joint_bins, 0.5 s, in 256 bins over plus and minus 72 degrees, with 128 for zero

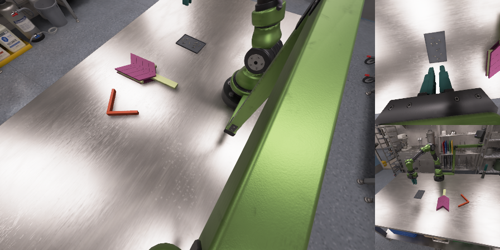R joints 11 23 -19 88 -16 84 -55, 402 -187 957, 0 0 -100, 0 100 0, 14. Camera 11 450 1282, 21 -34 -92, -85 -52 0

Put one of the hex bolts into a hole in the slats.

130 133 132 139 136 108 122 37
